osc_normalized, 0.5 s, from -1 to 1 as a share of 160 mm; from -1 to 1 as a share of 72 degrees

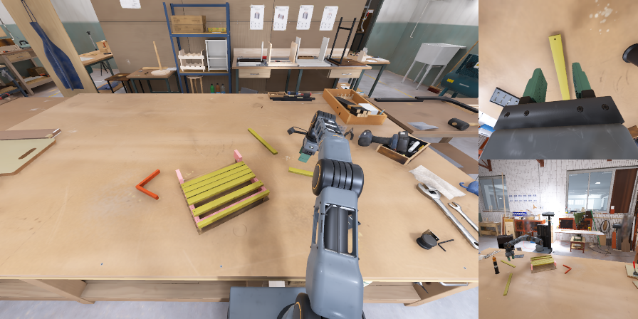R 664 -131 869, 5 16 -99, 95 -31 0, 46. Base. Camera 25 167 1382, 76 1 -65, 1 -100 0

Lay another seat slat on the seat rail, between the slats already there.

[-0.140, -0.419, -0.288, -0.089, 0.027, 0.000, 0.02, 0.000, 0.000, 0.000]
